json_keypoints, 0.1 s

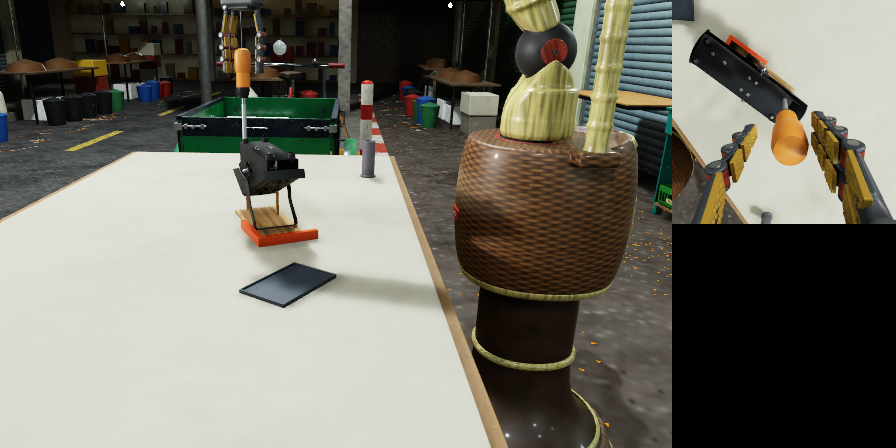R 704 2 348, 0 6 -100, 91 -42 -2, 66. Base. Camera 455 1289 400, 3 -95 -31, -100 -3 1
{"arm": {"points": [703.8, -4.8, 467.3, 665.2, 20.3, 348.5, 743.0, -16.0, 346.6]}, "base": [0.0, 0.0, 0.000]}

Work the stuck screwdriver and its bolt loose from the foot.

{"arm": {"points": [704.2, -6.7, 467.5, 672.8, 16.0, 348.6, 736.0, -13.5, 346.8]}, "base": [-0.1, 0.0, 0.000]}
